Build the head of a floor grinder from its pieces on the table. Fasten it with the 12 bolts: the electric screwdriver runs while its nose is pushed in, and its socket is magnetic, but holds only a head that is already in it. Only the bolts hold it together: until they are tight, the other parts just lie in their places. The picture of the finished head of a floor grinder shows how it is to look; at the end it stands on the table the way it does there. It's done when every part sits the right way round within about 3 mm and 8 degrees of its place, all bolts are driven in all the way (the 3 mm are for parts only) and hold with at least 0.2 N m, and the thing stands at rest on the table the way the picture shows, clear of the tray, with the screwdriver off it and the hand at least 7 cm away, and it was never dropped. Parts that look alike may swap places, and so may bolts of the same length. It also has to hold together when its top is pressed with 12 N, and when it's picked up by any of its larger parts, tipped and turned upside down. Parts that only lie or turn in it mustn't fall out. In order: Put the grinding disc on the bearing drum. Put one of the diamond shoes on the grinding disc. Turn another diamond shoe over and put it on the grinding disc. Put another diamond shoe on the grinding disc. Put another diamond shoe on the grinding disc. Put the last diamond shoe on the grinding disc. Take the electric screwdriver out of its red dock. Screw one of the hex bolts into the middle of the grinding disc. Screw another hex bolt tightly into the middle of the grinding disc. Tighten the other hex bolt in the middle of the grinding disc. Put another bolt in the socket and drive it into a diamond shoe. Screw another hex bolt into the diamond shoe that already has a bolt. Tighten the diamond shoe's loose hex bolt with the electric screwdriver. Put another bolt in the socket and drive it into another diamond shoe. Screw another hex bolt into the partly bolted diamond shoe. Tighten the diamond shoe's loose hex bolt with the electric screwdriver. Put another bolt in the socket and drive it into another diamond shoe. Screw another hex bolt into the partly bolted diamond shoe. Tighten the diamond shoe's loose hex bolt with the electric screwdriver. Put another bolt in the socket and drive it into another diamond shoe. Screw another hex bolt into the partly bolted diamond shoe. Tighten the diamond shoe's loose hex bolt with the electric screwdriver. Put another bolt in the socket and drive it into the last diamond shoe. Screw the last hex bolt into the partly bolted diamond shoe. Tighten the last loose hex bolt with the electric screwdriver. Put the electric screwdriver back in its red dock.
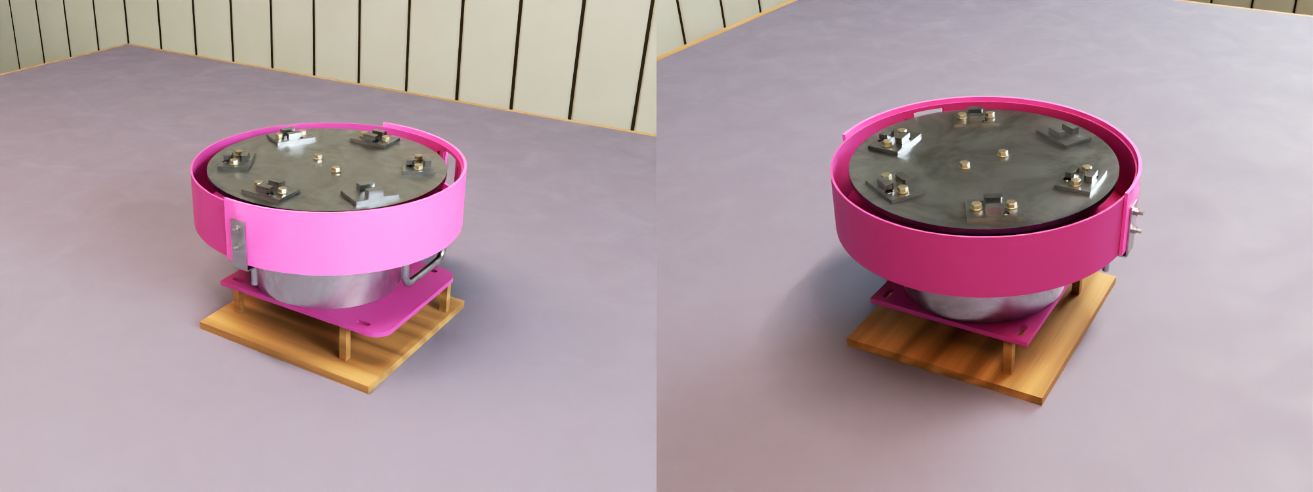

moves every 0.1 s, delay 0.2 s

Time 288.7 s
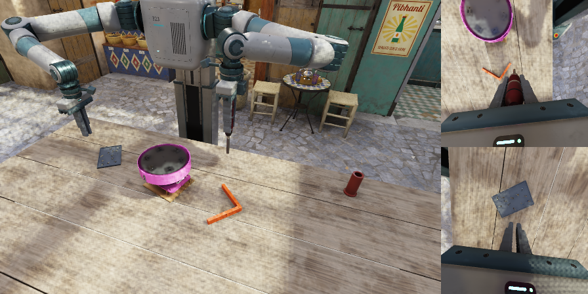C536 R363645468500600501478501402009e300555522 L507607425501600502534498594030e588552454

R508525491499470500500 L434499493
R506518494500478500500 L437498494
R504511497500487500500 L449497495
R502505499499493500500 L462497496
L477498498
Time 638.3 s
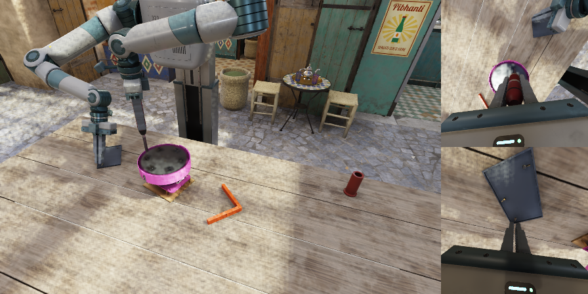C536 R376667450492591459598500479006e310585519 L435609431500600501474499596029e517521423

hold
hold
hold
hold
hold
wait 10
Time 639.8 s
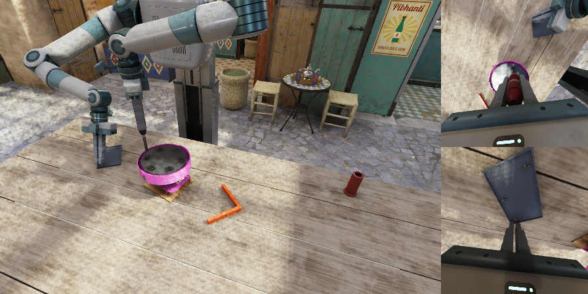C536 R376667450492591459598500479006e310585518 L435609431500600501474499596029e517521423

hold
hold
hold
hold
hold
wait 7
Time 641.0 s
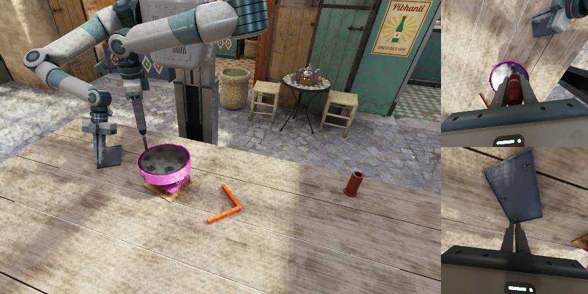C536 R376667450492591459598500479006e310585518 L435609431500600501474499596029e517521423

hold
hold
hold
hold
hold
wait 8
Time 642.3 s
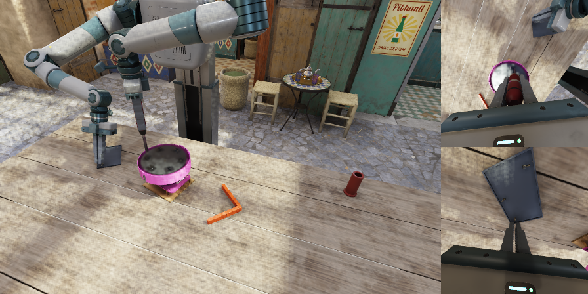C536 R376667450492591459598500479006e310585518 L435609431500600501474499596029e517521423

hold
hold
hold
hold
hold
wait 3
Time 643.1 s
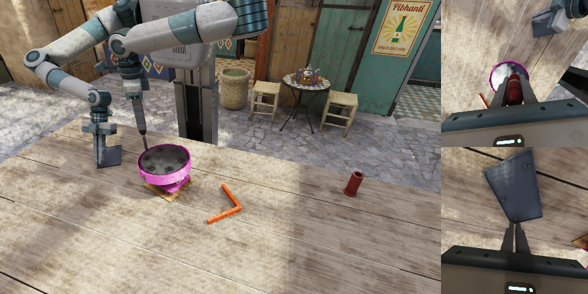C536 R376667450492591459598500479006e310585518 L435609431500600501474499596029e517521423

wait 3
L501499501
R501501501500498500500 L501500500
R501503500500495500500 L502502500
R500505500500493500500 L502502500
R500506499500493500500 L501502500
R500506500 L501502501
R500505501 L501502501
R501504502500499500500 L501502501
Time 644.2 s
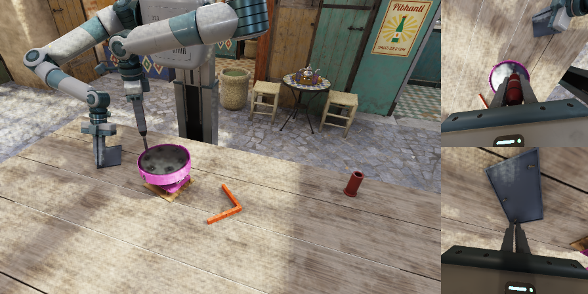C536 R376668449494591459599500486006e310584519 L436610431500600501474499596029e518522422

R501502503 L501501501
R501500505 L500501501
R501500508502500500500
R501500511507500500500
R502501512513500499500
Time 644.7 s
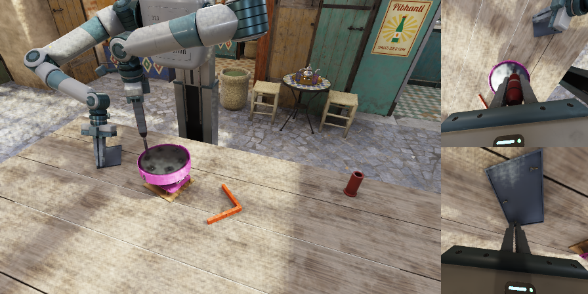C536 R376670450495591458599500488006e310585520 L436612431500600501474499596029e518523422

R502501511517500498500 L501500501
R502500509517500498500
R502499507512500499500
R501499504507500500500
R501499502
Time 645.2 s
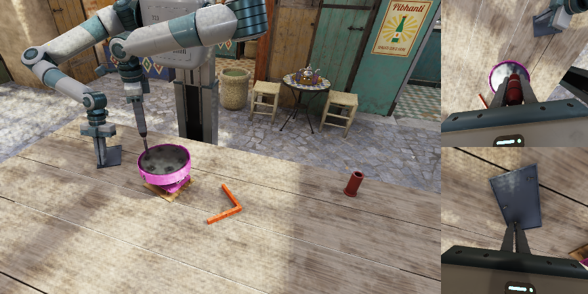C536 R377671454497596474599500488006e310582516 L435612431500600501474499596029e517523422

R501499500501500500503
hold
hold
R500500500
R500501500
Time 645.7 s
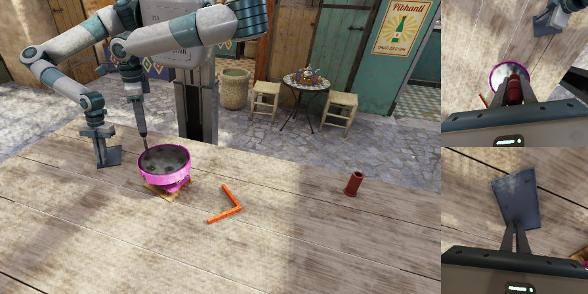C536 R377671454497598480599500488008e311581514 L436612431500600501474499596029e517523422

R500502501
hold
R501501501
hold
hold
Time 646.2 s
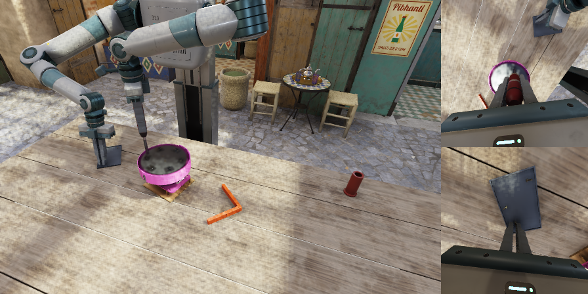C536 R377671454497598479599500488008e311581514 L436612431500600501474499596029e517523422

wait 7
R501500501
L500499501
L500499502
R501499501 L499499503
L499499502
R501499501500500500497 L499499500
L500498499
L502498499
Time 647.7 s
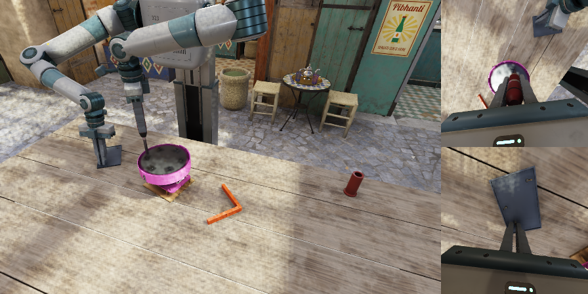C536 R377671454497598480599500488008e311581514 L435612431500600501474499596029e517523422

hold
L503498501
R500499501500500500496 L502498502
L501498503
hold
